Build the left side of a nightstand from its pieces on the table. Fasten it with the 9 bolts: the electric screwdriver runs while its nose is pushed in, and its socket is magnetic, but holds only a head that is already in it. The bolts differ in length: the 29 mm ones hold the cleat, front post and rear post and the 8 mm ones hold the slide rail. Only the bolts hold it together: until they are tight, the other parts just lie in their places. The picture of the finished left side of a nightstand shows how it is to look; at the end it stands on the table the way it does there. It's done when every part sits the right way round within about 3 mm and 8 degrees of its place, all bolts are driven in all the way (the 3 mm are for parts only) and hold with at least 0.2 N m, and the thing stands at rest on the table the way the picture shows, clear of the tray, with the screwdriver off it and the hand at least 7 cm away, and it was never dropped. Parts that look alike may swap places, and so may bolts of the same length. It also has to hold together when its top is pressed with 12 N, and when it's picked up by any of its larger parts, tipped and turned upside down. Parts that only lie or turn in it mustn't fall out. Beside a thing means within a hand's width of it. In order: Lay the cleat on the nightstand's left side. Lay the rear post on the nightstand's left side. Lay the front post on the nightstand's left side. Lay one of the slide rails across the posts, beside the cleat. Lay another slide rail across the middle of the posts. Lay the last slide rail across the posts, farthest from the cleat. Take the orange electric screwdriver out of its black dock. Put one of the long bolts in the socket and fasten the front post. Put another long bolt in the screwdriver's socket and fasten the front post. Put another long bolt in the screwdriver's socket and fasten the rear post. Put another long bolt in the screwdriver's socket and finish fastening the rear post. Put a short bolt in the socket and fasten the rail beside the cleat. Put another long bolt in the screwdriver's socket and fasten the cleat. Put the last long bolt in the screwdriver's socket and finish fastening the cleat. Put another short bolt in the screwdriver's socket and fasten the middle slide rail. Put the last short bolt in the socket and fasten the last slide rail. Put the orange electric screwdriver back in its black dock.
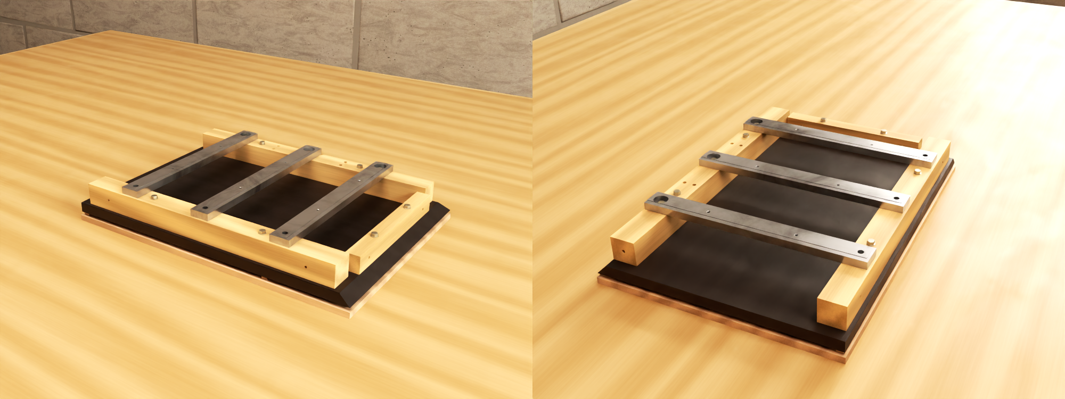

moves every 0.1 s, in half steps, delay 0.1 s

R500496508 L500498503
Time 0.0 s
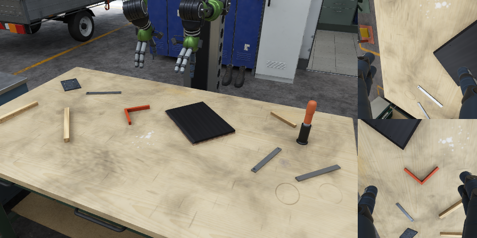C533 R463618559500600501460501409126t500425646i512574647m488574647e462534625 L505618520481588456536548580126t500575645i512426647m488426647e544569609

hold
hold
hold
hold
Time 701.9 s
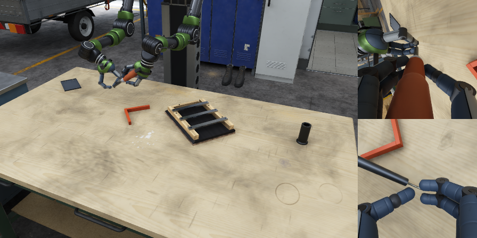C533 R410673598526588460404521484007t500487630i512512631m488512631e416620696 L433654585425557534539579453019t500516644i512479646m488482646e511617650

Rm500501500
hold
R500496503
hold
R499492504
R497486508
R494476511
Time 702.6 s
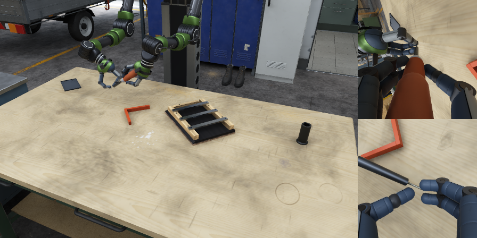C533 R410672598526588460404521484007t500487630i512512631m488512631e416620696 L433654585425557534539579453019t500516644i512479646m488482646e511617650

R492466517
R489456520
R489456523
R490460521
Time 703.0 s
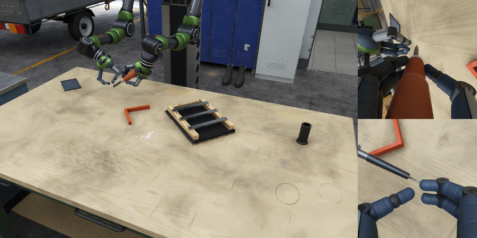C533 R408667601526588459404521484008t500487630i512512631m488512631e416621698 L433654585425557534539579453019t500516644i512479646m488482646e511617650

R494472514
R497484508
hold
hold
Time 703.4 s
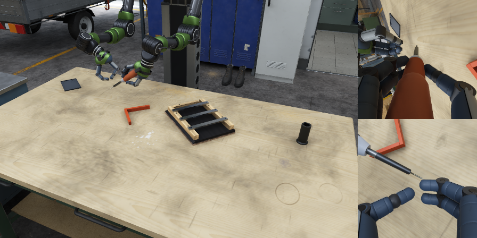C533 R407663603526588459404521484008t500487630i512512631m488512631e416621699 L433654585425557534539579453019t500516644i512479646m488482646e511617650

hold
hold
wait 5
R499500501499500501500 L506496503499500499500
R493500504496496504500 L514496500497502497500
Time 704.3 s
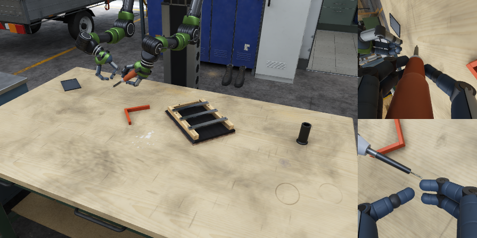C533 R407663603526588460404521484008t500487630i512512631m488512631e416621699 L433654585425557534539579453019t500516644i512479646m488482646e512617650

R480502506493492510500 L531490500494502492500
R465502510489486517500 L549486498491504486500
R452502512485480521500 L568482497487506482500
R442502516482474527500 L581478495484508476500
